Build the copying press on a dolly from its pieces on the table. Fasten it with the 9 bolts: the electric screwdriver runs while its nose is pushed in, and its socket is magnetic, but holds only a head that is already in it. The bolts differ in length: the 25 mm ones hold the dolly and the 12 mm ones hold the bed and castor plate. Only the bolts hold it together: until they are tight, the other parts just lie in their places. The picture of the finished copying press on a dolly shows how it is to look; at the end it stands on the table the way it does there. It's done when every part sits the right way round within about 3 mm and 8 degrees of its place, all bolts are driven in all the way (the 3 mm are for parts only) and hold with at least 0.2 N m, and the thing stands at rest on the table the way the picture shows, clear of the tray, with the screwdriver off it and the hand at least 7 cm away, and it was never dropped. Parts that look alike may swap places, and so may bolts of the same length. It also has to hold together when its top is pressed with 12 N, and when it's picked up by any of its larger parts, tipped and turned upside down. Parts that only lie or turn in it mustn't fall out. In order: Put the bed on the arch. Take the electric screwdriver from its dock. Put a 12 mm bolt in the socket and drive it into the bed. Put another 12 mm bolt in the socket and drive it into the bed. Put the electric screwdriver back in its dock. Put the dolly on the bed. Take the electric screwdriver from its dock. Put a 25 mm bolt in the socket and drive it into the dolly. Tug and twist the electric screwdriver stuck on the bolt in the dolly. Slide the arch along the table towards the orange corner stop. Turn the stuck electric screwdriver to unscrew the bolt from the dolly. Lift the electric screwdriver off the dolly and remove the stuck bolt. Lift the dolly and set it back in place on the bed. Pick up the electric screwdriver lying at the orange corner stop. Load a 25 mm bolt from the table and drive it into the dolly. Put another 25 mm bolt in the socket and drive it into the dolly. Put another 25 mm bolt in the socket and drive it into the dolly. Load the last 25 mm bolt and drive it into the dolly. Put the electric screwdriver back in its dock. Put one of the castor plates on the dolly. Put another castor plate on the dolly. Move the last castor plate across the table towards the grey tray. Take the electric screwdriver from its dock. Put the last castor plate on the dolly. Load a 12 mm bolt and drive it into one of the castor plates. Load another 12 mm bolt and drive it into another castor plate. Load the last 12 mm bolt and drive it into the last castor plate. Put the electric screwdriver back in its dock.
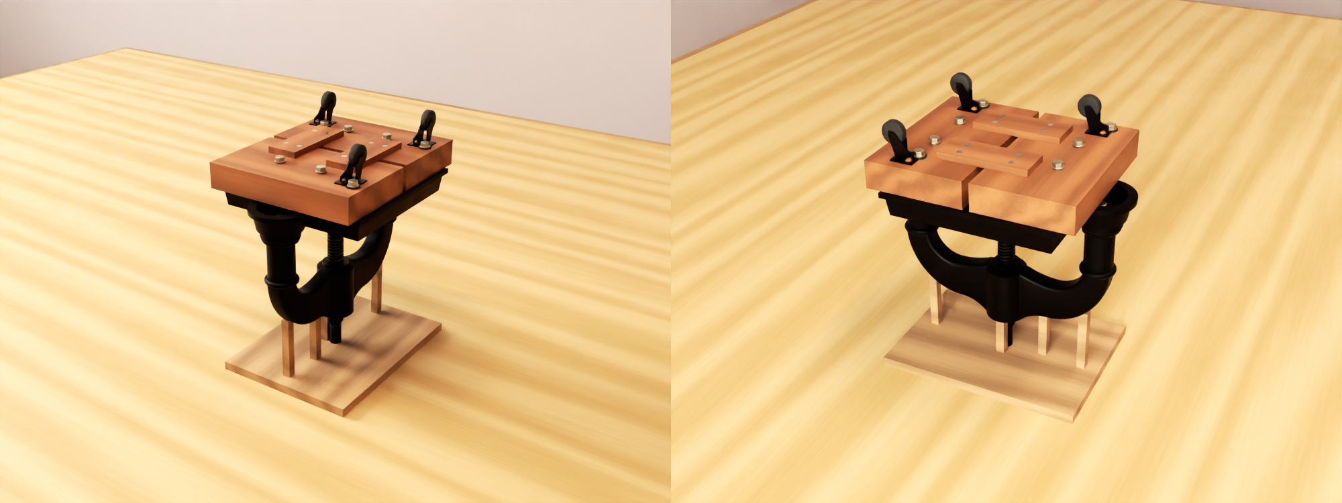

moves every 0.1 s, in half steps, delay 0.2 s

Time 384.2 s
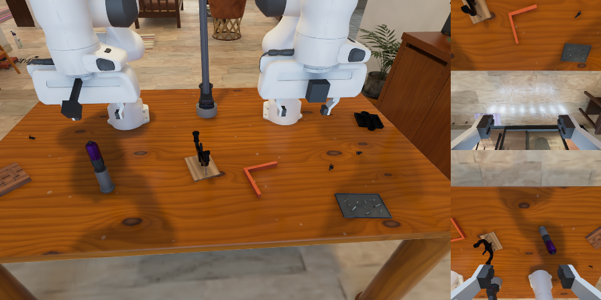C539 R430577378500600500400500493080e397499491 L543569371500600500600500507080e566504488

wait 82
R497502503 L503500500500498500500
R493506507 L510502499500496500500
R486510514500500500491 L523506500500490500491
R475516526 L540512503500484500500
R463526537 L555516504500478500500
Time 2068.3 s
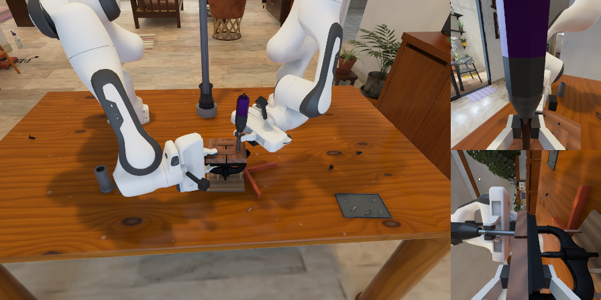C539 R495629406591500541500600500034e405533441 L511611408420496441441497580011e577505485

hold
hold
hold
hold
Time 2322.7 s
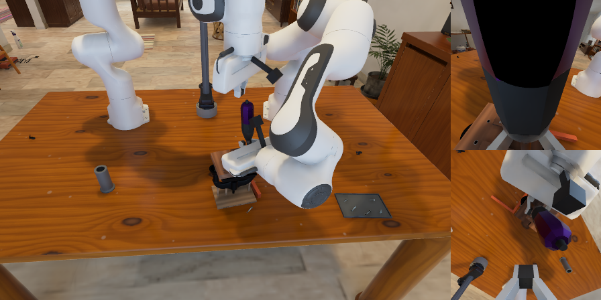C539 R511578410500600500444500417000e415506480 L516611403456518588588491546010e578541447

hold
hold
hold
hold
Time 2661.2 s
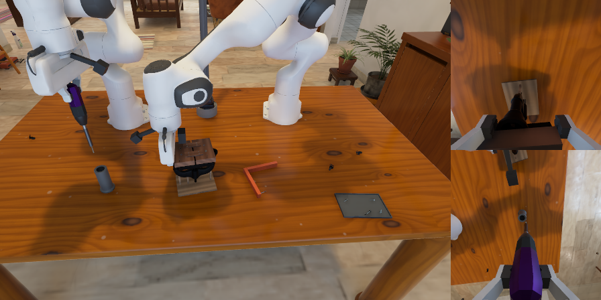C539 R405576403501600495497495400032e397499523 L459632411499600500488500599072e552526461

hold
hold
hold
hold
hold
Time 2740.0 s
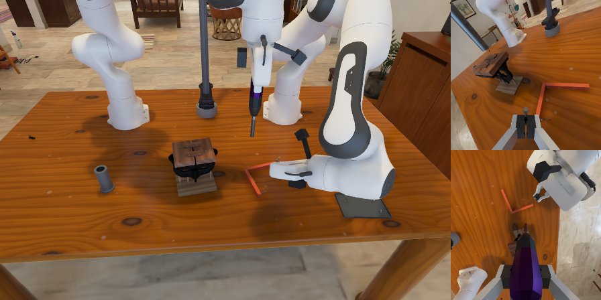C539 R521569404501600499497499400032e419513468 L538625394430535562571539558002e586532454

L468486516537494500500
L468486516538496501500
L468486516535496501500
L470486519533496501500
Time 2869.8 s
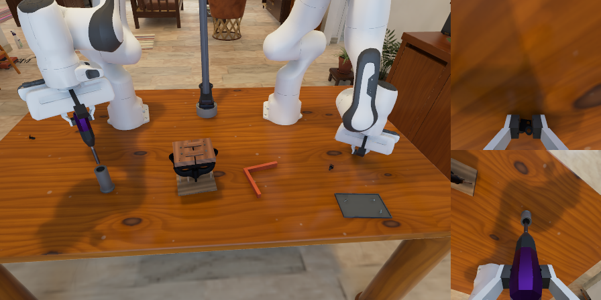C539 R403597404500600500419500442032e404499514 L634662449500600499413500548015e588514473

hold
hold
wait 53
R500502500
R501506499
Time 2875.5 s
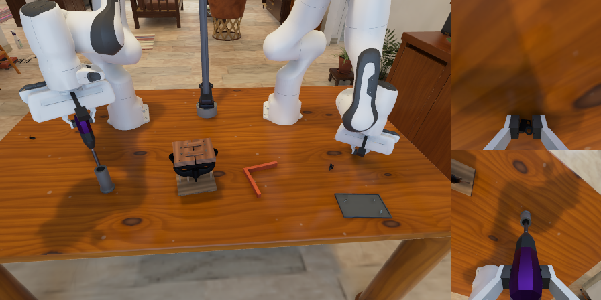C539 R403598404500600499419499442032e404499514 L634662449500600499413500548015e588514473

R500520500
R500532500
R500546500
R500552500
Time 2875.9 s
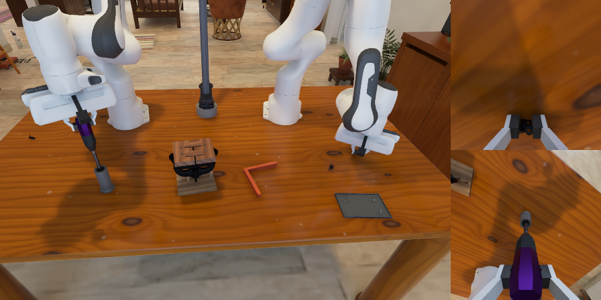C539 R403601404500600499419499442032e403499513 L634662449500600499413500548015e588514473

R500556500
R501554499
R503548500
R501538499
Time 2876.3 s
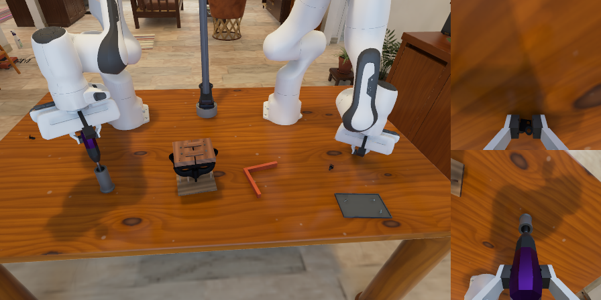C539 R403615404500600499419499442032e400498502 L634662449500600499413500548015e588514473

R500526500
R499518501
R500512500
R500508500
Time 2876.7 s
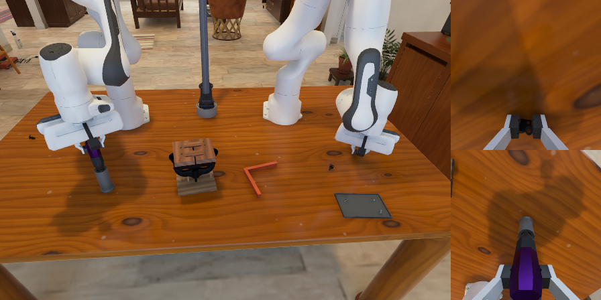C539 R403621404500600499419499442032e398498497 L634662449500600499413500548015e588514473

R500504500
R500504500
R500504500
hold
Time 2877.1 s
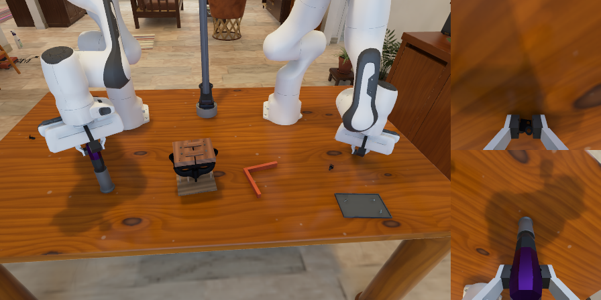C539 R403623404499600499419499442032e398499496 L634662449500600499413500548015e588514473

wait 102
L500496500
L499492499
L499486499
L500480497500502500500
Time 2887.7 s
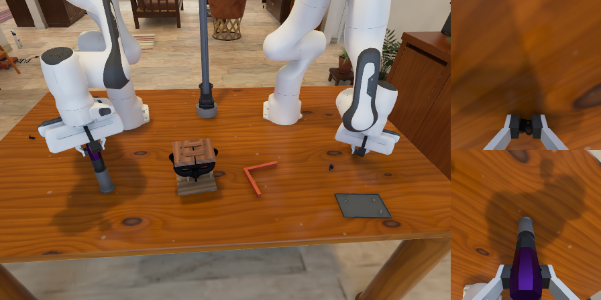C539 R403623404499600499419499442032e398499495 L634662449500600499413500548015e588514473

L500472492497508500500
L496468484497514503500
L491466475494520506500
L490468468493526507500
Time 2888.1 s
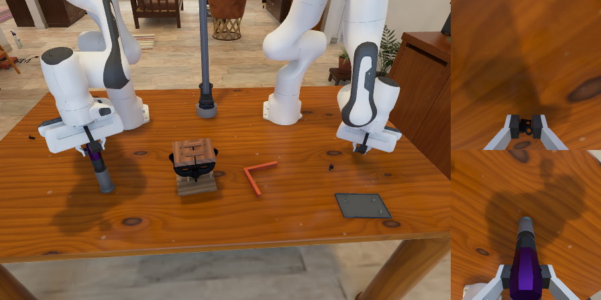C539 R403623404499600499419499442032e398499495 L633657448499600498415500552015e585510479

L484472465492532506500
L476476462490534507500
R500502500 L471476461487534507500
L467478462487534507500
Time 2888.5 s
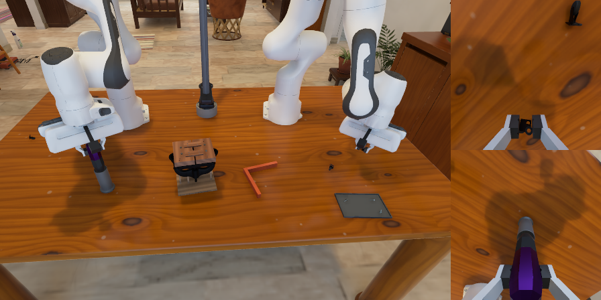C539 R403623404499600499419499442032e398499495 L631651442494600494425500567015e584507483

L463478463489534506500
L462480468489534506500
L463480469486532506500
L462482468486532506500
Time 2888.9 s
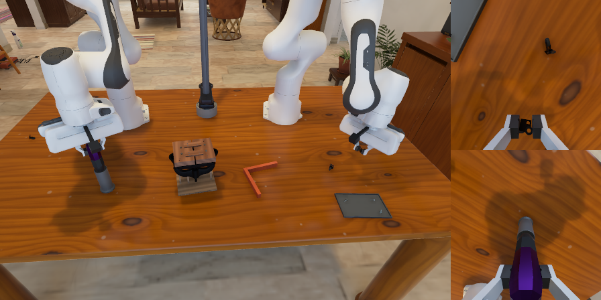C539 R403623404500600499419499442032e398499495 L624646434487598488445503584015e583505488

L460480466486534506500
L459482468486534506500
L460482469484532504500
L459484468484532502500
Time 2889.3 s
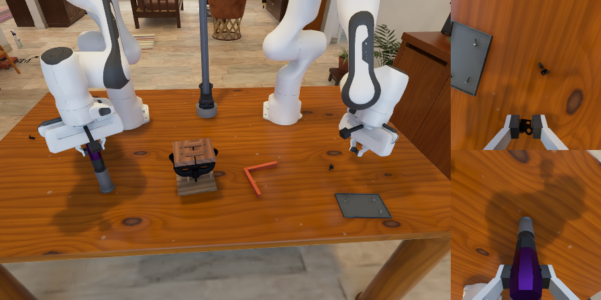C539 R403623404500600499419499442032e398499495 L615642427480596482468511594015e582503491

L459486468483534500500
L456486468483534503500
L456484471483532503500
L456484471482530502500
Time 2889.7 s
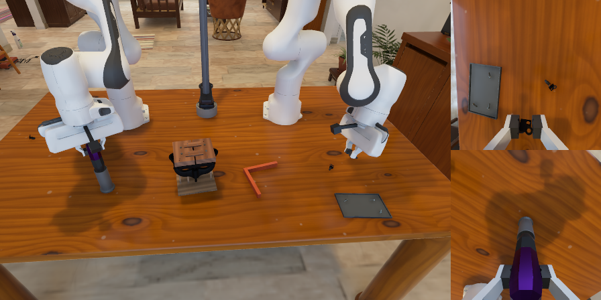C539 R403623404500600499419499442032e398499495 L606638420473594477492522597015e580503492

L455486472480530500500
L455486472480532500500
L456486473480530500500
L456484473480530500500
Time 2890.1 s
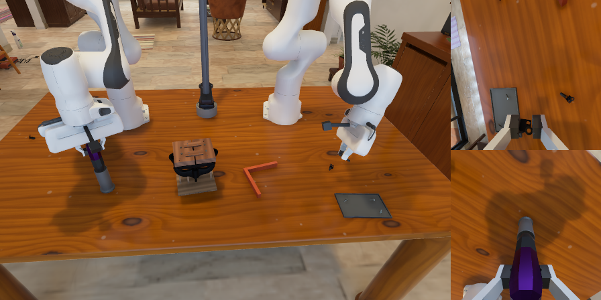C539 R403623404500600499419499442032e398499495 L595635413465589471518537591015e578502493

L455482472479530499500
R500504500500500500518 L453482471477530497500
L452484472477528497500
L453486473477528497500
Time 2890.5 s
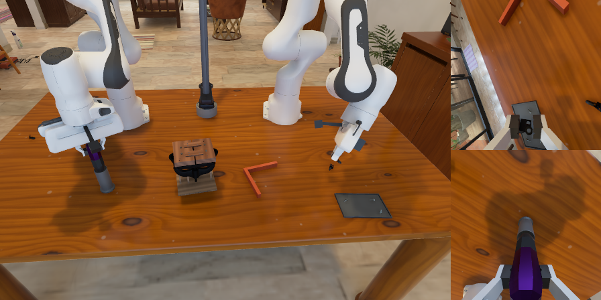C539 R403623404500600499419499442032e398499495 L586631407459584466538550577015e576502493

L455486475477528497500
L455484475477528497500
L455484475476526496500
L455486475473526496500
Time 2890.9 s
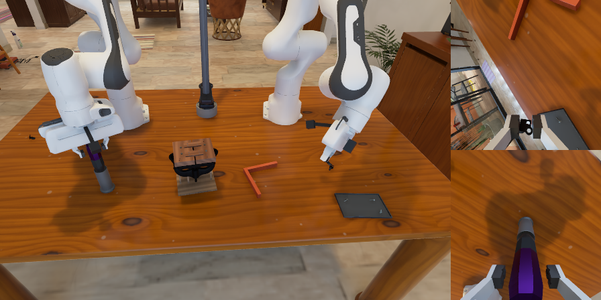C539 R403623404500600499419499442050e397499495 L577628402454580462553560560015e575502492

R501494499 L456488476473526496500
R503488500 L455488478475526494500
R503476500 L452488478475524494500
R500464500 L452486478475524494500
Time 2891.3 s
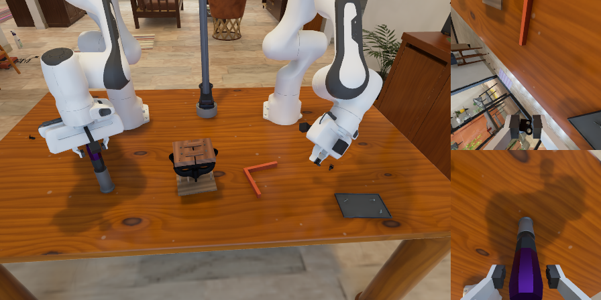C539 R403623404500600499419499442050e398499495 L567625396448573457565567536015e573502491

R507450496501500499500 L452488478472524495500
R518442496503500497491 L452488478472522495500
R535440490504498496500 L452488478473522493500
R549444484507496493500 L452484478472522492500
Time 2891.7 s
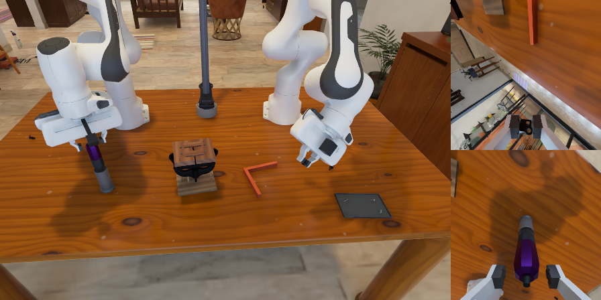C539 R404616404500600499419500442050e400498501 L556623391443567453573568509015e571503490

R568452480508496491491 L452486480470520493500
R582460477508496489500 L453486479470520493500
R589468473510496487491 L450488479470520493500
R592474470510496487500 L450488479469520492500
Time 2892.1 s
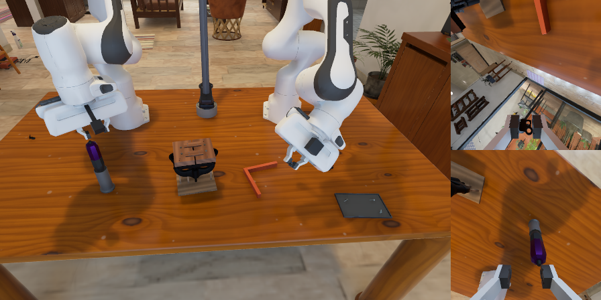C539 R414604401505600503420506440036e401498505 L546620387438560449576563482015e570504488

R595480470510496487493 L452486480469518492500
R595482470510496487500 L450488482469516492500
R592486470510496487500 L449488483469516492500
R592490470507494487500 L450490485470516490500
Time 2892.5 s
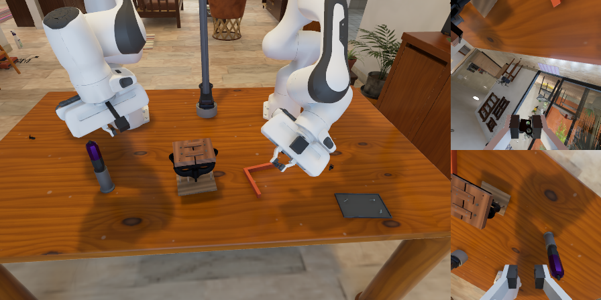C539 R436597394514598512423518439020e399499493 L534617382433551445574549454015e567505485

R595492470507494487500 L450488488470516490500
R596492471508496486500 L446488492467516490500
R599496471508496486500e495528428 L448490496467514490500
R602498474508496486500 L450490499469512492500
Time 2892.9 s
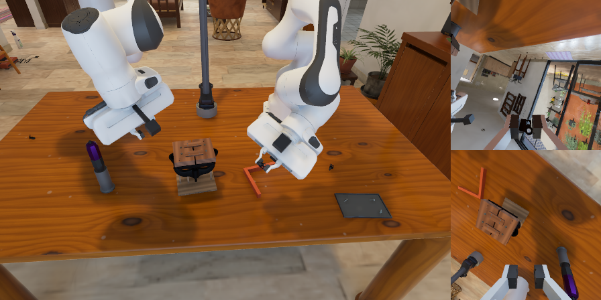C539 R457595387522596518427529438020e399503479 L523614379430543443571530436015e565507482

R600500475508498486500 L460492503473510493500
R602500477507496487500 L467494504479510493500
R600506478506496486500 L477496506484506496500
R599512482506496486500 L486496506490504499500
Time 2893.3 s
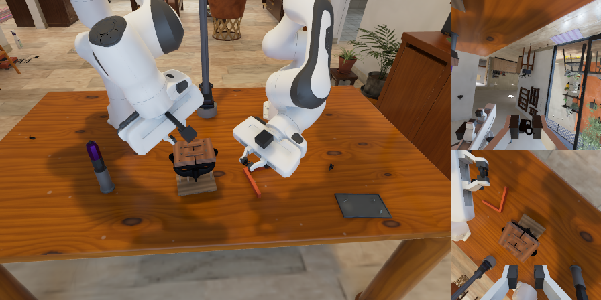C539 R476594383529592524431538438020e399509467 L514612378428536441566512426015e564507482

R590520488507498487500 L493498504496502499500
R578528492506498489500
R558532498503498491500
R540532503501500493500
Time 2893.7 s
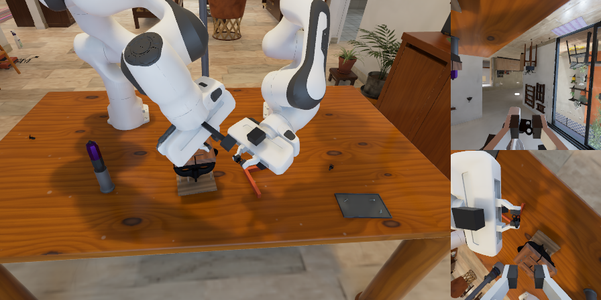C539 R496596379536588530437547438020e404519454 L510612380427533440564504423015e563507482

R523524503
R510514501
R504506501
hold
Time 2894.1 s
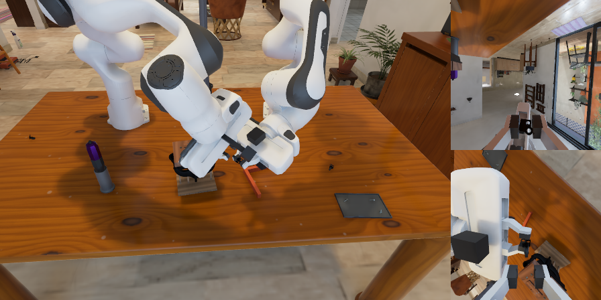C539 R506603379540586532440551439020e408525448 L510612380427533440564504423015e563507482

hold
hold
hold
hold
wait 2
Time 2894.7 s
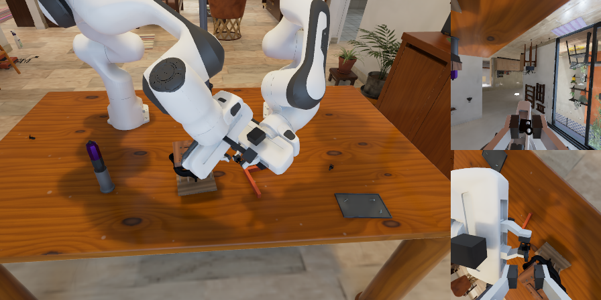C539 R506603379540586532440551439020e408525448 L510612380427533440564504423015e563507482

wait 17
R501502501
R504506501
R507510504
R507514504501498499500
R507514504
R506514503501500501500
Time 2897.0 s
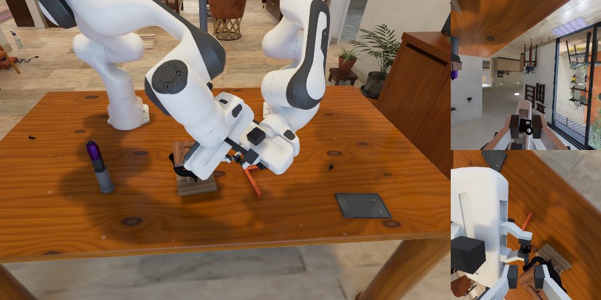C539 R507605380541585532440552439020e409526448 L510612380427533440564504423015e563507482

R504510504
R503510503
hold
R501504501
